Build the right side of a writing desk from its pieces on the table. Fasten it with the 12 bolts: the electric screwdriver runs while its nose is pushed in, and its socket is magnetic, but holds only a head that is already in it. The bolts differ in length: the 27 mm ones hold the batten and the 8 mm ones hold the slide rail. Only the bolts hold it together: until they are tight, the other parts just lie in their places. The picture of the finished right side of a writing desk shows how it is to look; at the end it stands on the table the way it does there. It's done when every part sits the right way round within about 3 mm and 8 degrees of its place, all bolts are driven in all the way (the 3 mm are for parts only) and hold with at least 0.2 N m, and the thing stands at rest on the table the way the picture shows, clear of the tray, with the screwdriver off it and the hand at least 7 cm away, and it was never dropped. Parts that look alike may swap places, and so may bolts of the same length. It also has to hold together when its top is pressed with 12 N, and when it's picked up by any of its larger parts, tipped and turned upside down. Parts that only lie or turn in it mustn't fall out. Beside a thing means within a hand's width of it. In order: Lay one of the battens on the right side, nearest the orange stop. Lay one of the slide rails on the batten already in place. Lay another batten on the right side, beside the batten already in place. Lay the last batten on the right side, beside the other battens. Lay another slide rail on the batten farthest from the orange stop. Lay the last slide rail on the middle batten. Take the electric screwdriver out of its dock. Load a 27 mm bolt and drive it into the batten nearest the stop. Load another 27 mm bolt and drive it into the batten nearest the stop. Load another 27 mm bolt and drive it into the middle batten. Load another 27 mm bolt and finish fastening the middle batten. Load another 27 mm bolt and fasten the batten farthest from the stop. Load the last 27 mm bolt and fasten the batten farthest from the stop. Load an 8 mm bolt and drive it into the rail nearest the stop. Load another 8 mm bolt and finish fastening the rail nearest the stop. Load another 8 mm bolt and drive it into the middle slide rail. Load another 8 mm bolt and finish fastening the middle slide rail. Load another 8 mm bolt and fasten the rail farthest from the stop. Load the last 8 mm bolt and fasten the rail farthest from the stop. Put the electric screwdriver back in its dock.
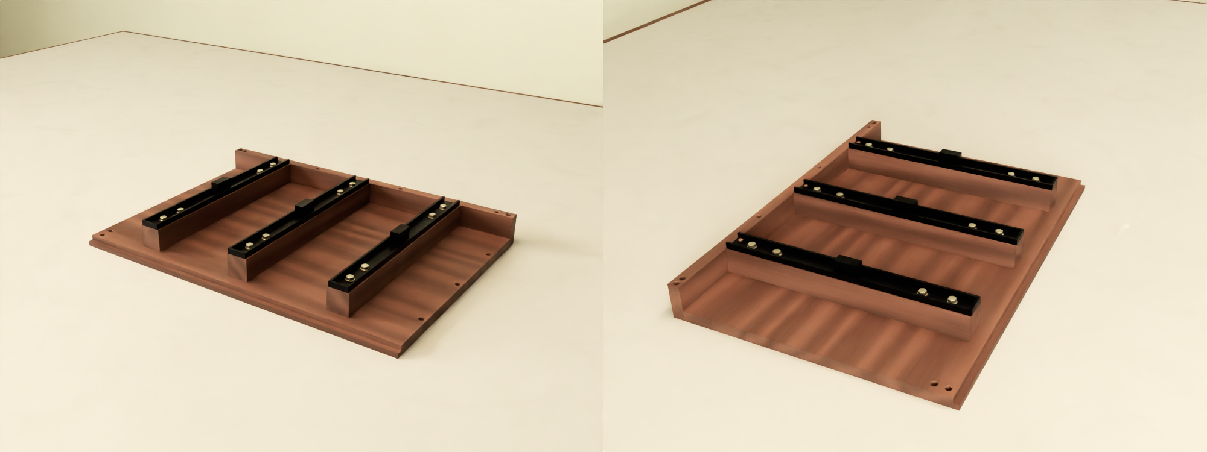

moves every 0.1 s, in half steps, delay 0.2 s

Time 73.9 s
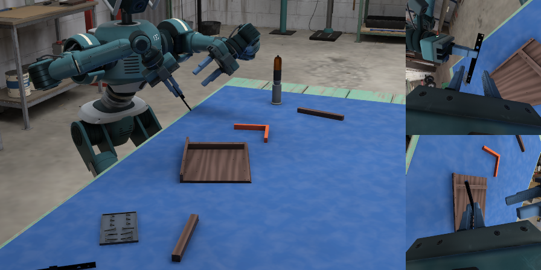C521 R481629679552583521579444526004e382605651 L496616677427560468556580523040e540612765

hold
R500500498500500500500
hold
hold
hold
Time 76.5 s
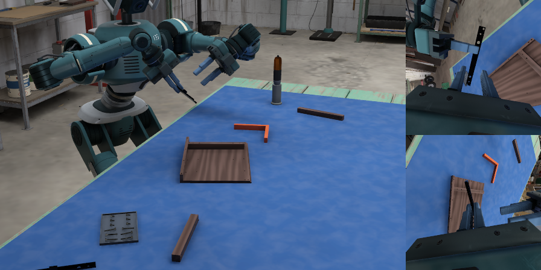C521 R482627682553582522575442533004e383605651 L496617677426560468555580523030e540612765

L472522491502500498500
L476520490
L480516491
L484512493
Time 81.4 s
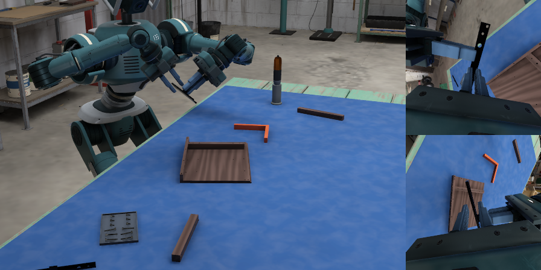C521 R480624681553582522575443533022e382604651 L485625672427561469556579524007e537616761

R438480468493500516500e465482508 L509514505531474505500
R426492460490500522500 L514520508548460506500
R417502456488500526500 L514522510560450508500e506466509
R414508452487500529500e465496508 L516524511564442507500
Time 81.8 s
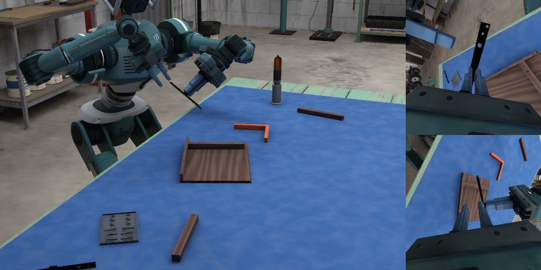C521 R468618675546587519579450535022e375601653 L487627673430565470549574547007e538614762

R412514450487500531500 L516526511564438507500
R410516449487500533500 L518528509564436507500e501468504
R411510446485500533500e471498511 L518524509562434507500
R418508451487500529500 L516526511558432506500e496468503
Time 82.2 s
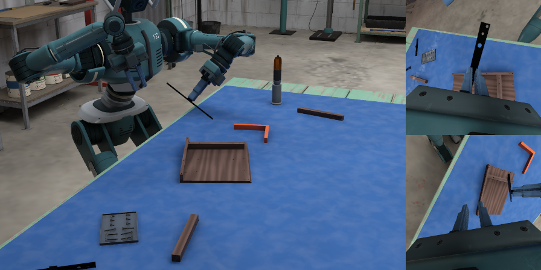C521 R449621665526596510588472539022e367600655 L491634674439575475513541590007e539608763

R425508456488500526500 L518528511556428505500
R444504467490500522500 L520522509553426503500
R466504480495502515500 L518526511551426503500
R484504489 L520526511549424502500
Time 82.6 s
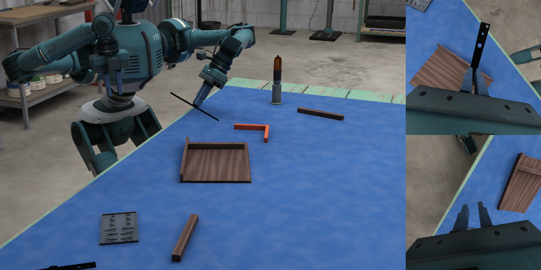C521 R431622655506600501591494541022e361601657 L495640677448583480462498592007e538601764

R495502495498500502500 L519524513547422500500
L517524513542420499500e489464498
L518526511540420497500
L518524511538420495500
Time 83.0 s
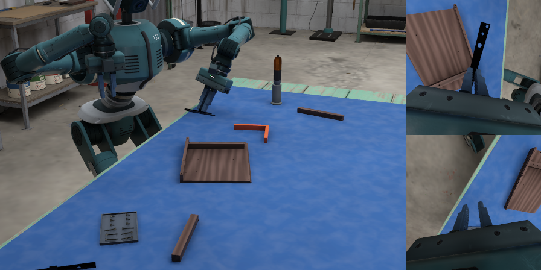C521 R428623652501600499592499540022e360601658 L500646680458589484418470549007e537595764

L518524511534418496500
L518524511532416495500
L518524511529414493500
L516524509527412491500e474464488
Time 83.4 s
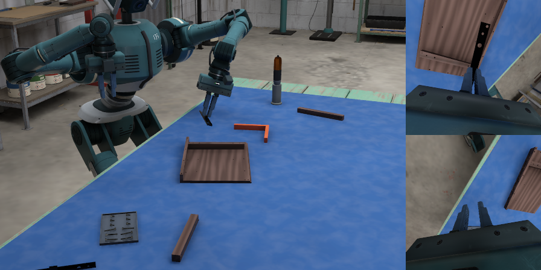C521 R428623653501600499592500540022e360601658 L504652683470594487407468483007e534588763

L518522509523412490500
L520522511520412488500
L520522511516412487500
L516522509514420487500
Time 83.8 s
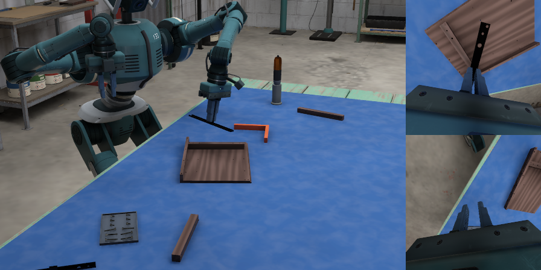C521 R428623653501600499592500540022e360601658 L508657686484598490438482424007e528581760

L512522510510434490500e485500486
L509522507507454493500
L505520505504474497500e503514493
L502512502502488498500
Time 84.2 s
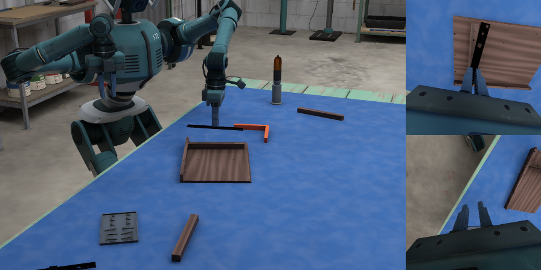C521 R428623652501600499592500540022e360601658 L510662688497600495487494401007e523577757

L502508500e510514498
hold
L500502500
hold
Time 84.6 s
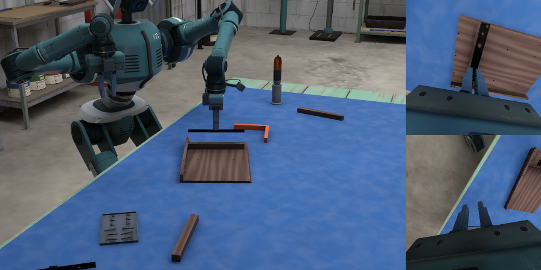C521 R428623653501600499592500540022e360601658 L511664688499600496495496400007e524580756

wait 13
L500502500
L500510500
L500520502
L502532502502500500500
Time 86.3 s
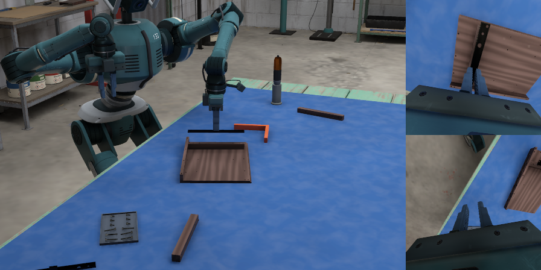C521 R428623653501600499592500540022e360601658 L511665688499600496495496400007e525581756

L502538502
L500530502
L498522502
L498514500500500500500
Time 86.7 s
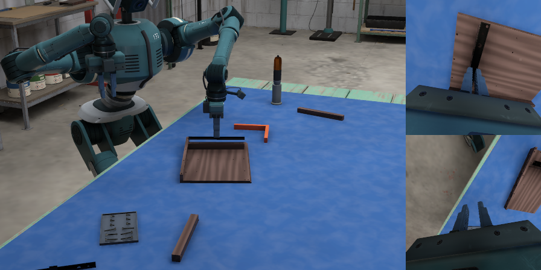C521 R428623652501600499592500540022e360601658 L511672689499600497495497400007e525584754

L500510500
L500506500
L500504502
L500504502
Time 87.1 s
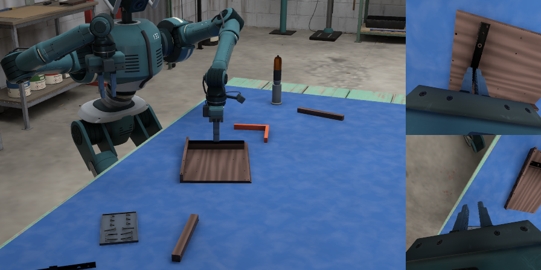C521 R428623653501600499592500540022e360601658 L511675689499600497495497400007e525586753

hold
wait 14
L500502500500500500525
hold
hold
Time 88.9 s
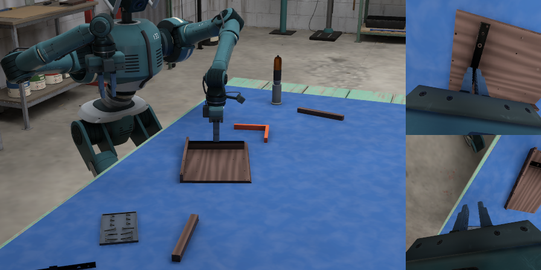C521 R428623653501600499592500540022e360601658 L511675689499600496495496400008e525586753

L500500500
hold
hold
hold
